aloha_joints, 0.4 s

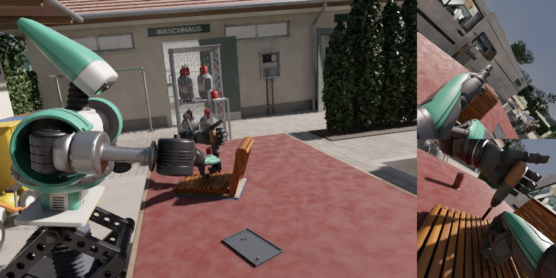R joints 93 9 -103 96 28 -42 76, 491 209 53, 16 28 -95, 70 64 31, 0, tips 18 35 106, 18 58 108, 6 43 74, -10 40 66, -21 39 59. L joints 10 41 9 108 121 -45 18, 528 219 221, 7 -100 3, -99 -7 -8, 0, tips 66 -95 80, 23 -63 94, 5 -64 99, -12 -60 94, -30 -55 81. Torso joints 182. Base. Camera 361 -936 481, 11 97 -22, 99 -14 -9
[0.180, 0.712, 0.152, 1.880, 2.106, -0.782, 0.323, 0.00, 0.066, -0.095, 0.080, 0.023, -0.063, 0.094, 0.005, -0.064, 0.099, -0.012, -0.060, 0.094, -0.030, -0.055, 0.081, 1.625, 0.166, -1.796, 1.667, 0.483, -0.740, 1.328, 0.00, 0.018, 0.035, 0.106, 0.018, 0.058, 0.108, 0.006, 0.043, 0.074, -0.010, 0.040, 0.066, -0.021, 0.039, 0.059, 0.182, 0.000, 0.000, 0.000]

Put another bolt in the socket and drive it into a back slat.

[0.180, 0.705, 0.150, 1.879, 2.107, -0.779, 0.321, 0.00, 0.064, -0.096, 0.080, 0.023, -0.063, 0.094, 0.005, -0.065, 0.099, -0.012, -0.060, 0.094, -0.030, -0.054, 0.080, 1.625, 0.167, -1.796, 1.668, 0.483, -0.739, 1.328, 0.00, 0.017, 0.035, 0.107, 0.018, 0.058, 0.108, 0.006, 0.043, 0.074, -0.010, 0.040, 0.065, -0.021, 0.039, 0.059, 0.182, 0.000, 0.000, 0.000]
